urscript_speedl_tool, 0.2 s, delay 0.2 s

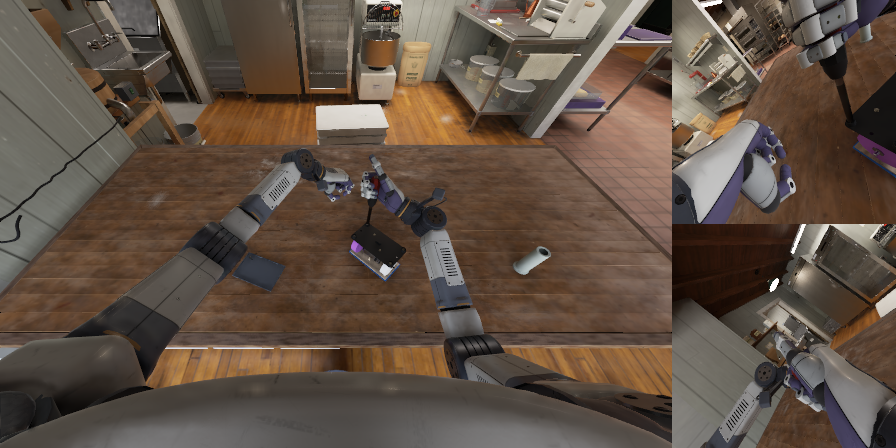R 49 405 450, -98 -16 -11, -8 -17 98, 0, tips 67 94 80, 22 39 73, 5 32 59, -11 30 56, -28 38 68. L 19 566 561, 15 99 0, -85 13 -51, 2, tips 18 -34 106, 18 -60 108, 7 -43 74, -10 -41 66, -21 -39 59. Base. Head 0 52. Camera 698, 0 79 61, 100 0 0

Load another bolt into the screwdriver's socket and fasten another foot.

speedl(in_tool([-0.005, 0.000, -0.002, 0.00, 0.00, 0.00]), a=5) # right
rq_move(255) # right
set_thumb([0.000, 0.000, 0.000]) # right
set_index([0.000, 0.000, 0.000]) # right
set_middle([0.000, 0.000, 0.000]) # right
set_ring([0.000, 0.000, 0.000]) # right
set_little([0.000, 0.000, 0.000]) # right
speedl(in_tool([0.000, 0.000, 0.000, 0.00, 0.00, 0.00]), a=5) # left
rq_move(248) # left
set_thumb([0.000, 0.000, 0.000]) # left
set_index([0.000, 0.000, 0.000]) # left
set_middle([0.000, 0.000, 0.000]) # left
set_ring([0.000, 0.000, 0.000]) # left
set_little([0.000, 0.000, 0.000]) # left
set_base([0.000, 0.000, 0.00])
set_head([0.00, 0.00])
